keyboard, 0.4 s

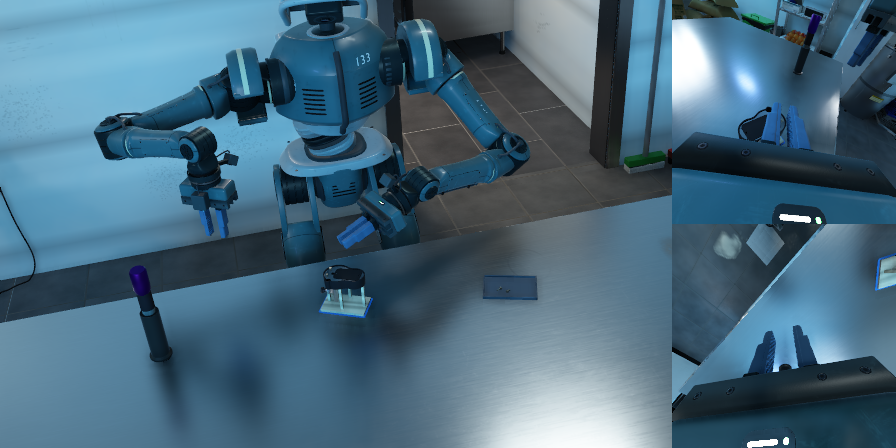R -359 958 1510, 0 100 0, 93 0 -36, 26. L -81 983 1466, -83 30 -48, -50 -1 87, 10. Base. Camera 1130, -6 54 84, 99 10 0

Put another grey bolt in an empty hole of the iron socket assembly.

L> d92 f11 s11 i12 q3 l15 z4
